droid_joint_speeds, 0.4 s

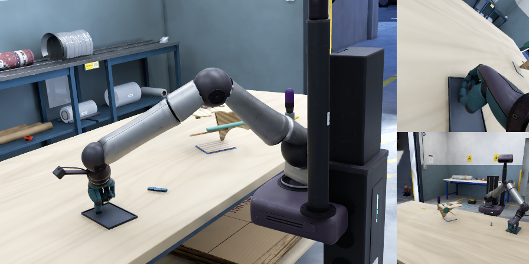R joints -64 52 -24 70 -21 62 99, 518 385 0, -1 0 -100, 77 -64 -1, 0, tips 18 38 106, 19 51 108, 6 44 69, -10 41 61, -22 40 55. Torso joints 498. Base. Camera -556 1250 622, 60 -75 -28, -79 -60 -6

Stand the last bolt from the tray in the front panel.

[0.00, -0.07, -0.01, -0.03, 0.00, 0.09, -0.05, 1.00, 0.000, 0.008, -0.004, 0.002, -0.005, -0.004, 0.000, 0.000, -0.005, 0.000, 0.000, -0.007, 0.001, 0.000, -0.004, 0.000, 0.000, 0.000, 0.000]
